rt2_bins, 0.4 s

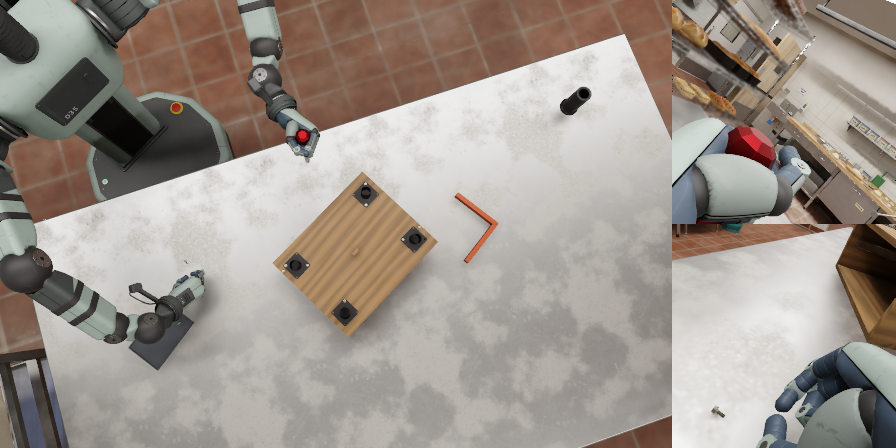R 520 -153 32, -45 18 -88, 39 92 -2, 0, tips 14 31 90, 15 48 92, 5 36 62, -8 34 56. L 609 196 373, 57 -82 8, -82 -57 -7, 0, tips 30 -55 86, 16 -29 60, 4 -28 60, -8 -25 56. Base. Camera 855 35 1418, -10 11 -99, 75 66 0

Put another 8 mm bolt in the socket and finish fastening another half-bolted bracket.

0 114 133 119 128 128 130 255 128 128 128 128 128 128 128 128 128 128 128 128 128 128 128 128 128 128 255 128 128 128 128 128 128 129 128 128 128 128 128 128 128 128
